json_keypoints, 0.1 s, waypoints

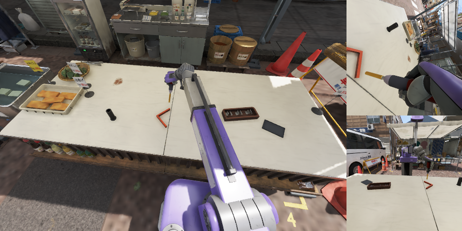R 760 293 1009, 47 -6 -88, 6 100 -4, 5, tips 15 40 120, 21 63 123, 4 56 121, -12 57 120, -28 58 108. Base. Head 8 54. Camera 29 182 1653, 58 8 -81, 14 -99 0
{"arm": {"points": [703.8, 300.1, 1114.8, 759.6, 280.6, 1009.6, 761.0, 305.4, 1008.7], "thumb": [14.9, 39.8, 119.9], "index": [20.9, 62.9, 122.8], "middle": [4.3, 56.4, 120.8], "ring": [-12.1, 56.8, 119.7], "little": [-27.7, 58.2, 107.7]}, "base": [0.0, 0.0, 0.000], "head": [0.136, 0.942]}

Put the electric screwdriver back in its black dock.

{"arm": {"points": [687.2, 332.6, 1115.8, 745.8, 317.0, 1011.7, 746.3, 337.6, 1011.0], "thumb": [16.5, 49.8, 116.2], "index": [20.1, 53.7, 120.9], "ring": [-12.1, 56.7, 119.7], "little": [-27.7, 59.0, 107.9]}, "base": [0.0, 0.4, -0.001]}
